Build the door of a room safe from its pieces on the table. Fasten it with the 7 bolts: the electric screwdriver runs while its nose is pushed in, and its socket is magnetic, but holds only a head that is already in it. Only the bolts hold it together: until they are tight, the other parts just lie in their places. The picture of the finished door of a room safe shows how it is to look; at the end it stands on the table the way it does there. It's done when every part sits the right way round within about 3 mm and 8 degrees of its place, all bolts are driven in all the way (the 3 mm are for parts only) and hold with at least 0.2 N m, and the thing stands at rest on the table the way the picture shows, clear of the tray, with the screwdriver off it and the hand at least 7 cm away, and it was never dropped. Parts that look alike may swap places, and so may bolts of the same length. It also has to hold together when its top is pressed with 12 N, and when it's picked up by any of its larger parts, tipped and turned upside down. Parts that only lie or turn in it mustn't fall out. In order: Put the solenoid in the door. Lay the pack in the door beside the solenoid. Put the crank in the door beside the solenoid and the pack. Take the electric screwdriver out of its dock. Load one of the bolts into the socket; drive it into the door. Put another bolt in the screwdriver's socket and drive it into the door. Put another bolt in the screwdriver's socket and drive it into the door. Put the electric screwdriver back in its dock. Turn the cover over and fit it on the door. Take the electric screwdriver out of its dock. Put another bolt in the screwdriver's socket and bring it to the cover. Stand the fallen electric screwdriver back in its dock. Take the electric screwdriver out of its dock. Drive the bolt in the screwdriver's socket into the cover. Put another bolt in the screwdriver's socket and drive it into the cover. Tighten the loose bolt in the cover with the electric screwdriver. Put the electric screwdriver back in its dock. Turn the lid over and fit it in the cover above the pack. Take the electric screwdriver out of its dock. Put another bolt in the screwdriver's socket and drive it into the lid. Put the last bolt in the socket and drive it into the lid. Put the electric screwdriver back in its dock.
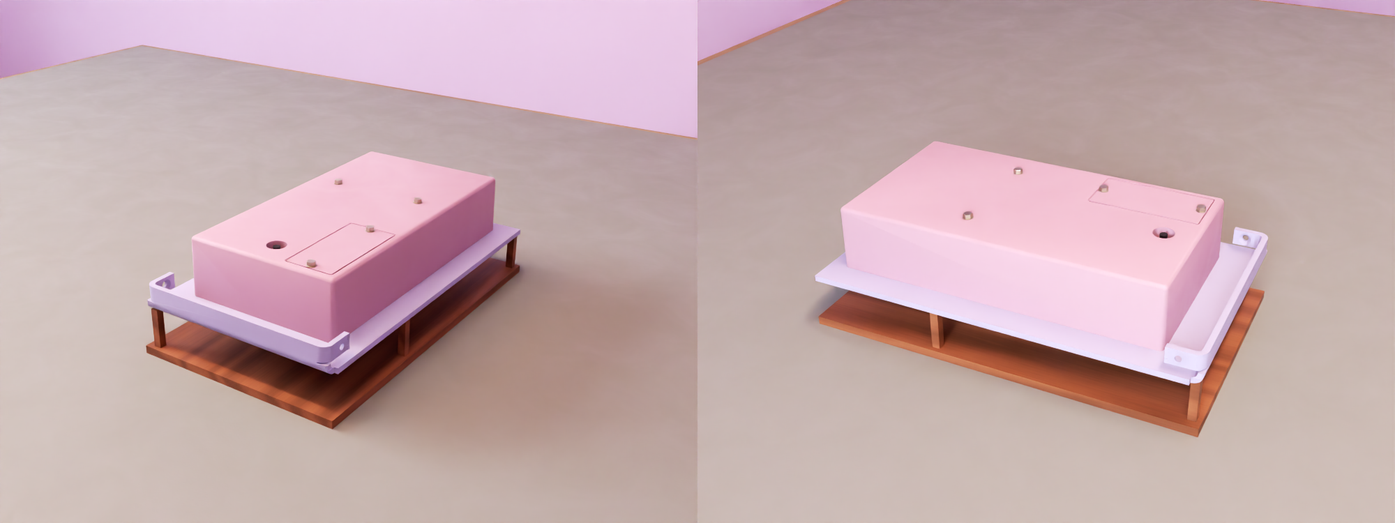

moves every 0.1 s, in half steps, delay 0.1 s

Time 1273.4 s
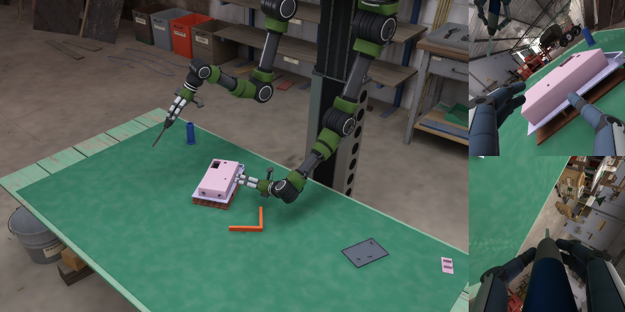C533 R437717649456551426524427436026t500478645i512521646m488521646e528719720 L505782633412503547537567564065t500541645i512459647m488460646e602716637

R546512482527456511500
R546512482527456511500
R548512484527456511500
R547512486527456511500
R549514488527456511500
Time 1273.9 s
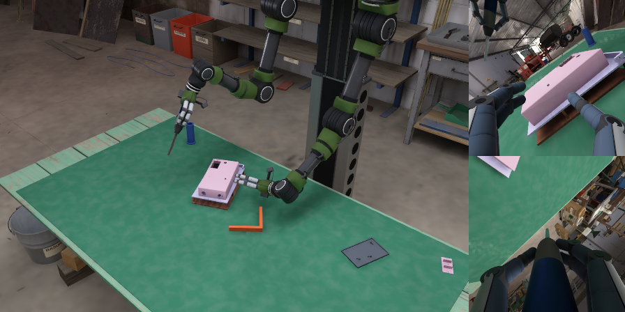C533 R445720645474562426549442435026t500478645i512521646m488521646e529719719 L505782633412503547537567564065t500541645i512459647m488460646e602716637

R549514488527456511500
R549516488527456511500
R549514488528456511500
R548514490528456511500
R548514490528456511500t500519493
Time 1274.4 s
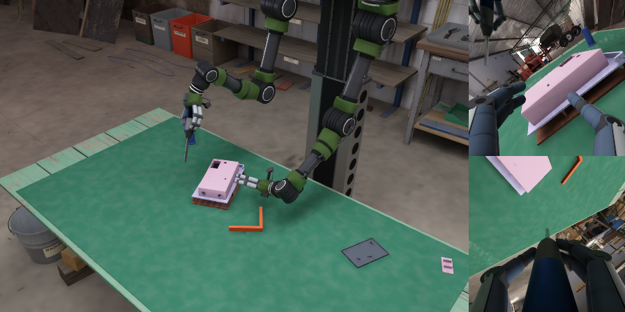C533 R455724643490574433571458443026t500478645i512521646m488521646e530719718 L505782633412503547537567564065t500541645i512459647m488460646e602716637

R548514490528456511500
R548514490527456511500
R550512491527456511500
R548512490526456513500
R548514490528458513500
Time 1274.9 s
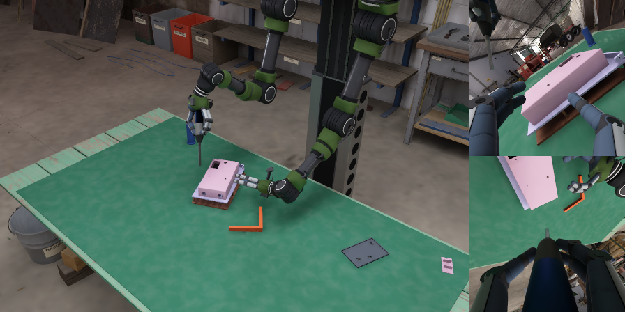C533 R464727641502585447588473461026t500478645i512521646m488521646e532719717 L505782633412503547537567564065t500541645i512459647m488460646e602716637

R549516488528458513500
R549518488528458511500
R549518488528458511500
R548518490528458511500
R550518491528456513500
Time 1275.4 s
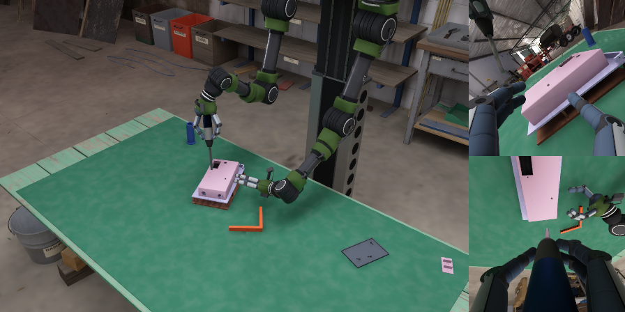C533 R474732639507594466598487484026t500478645i512521646m488521646e534719715 L505782632412503547537567564065t500541645i512459647m488460646e602716637

R550518491528456513500
R550520491528456513500
R548522490528458513500
R544524492528460513500
R542524491526462513500
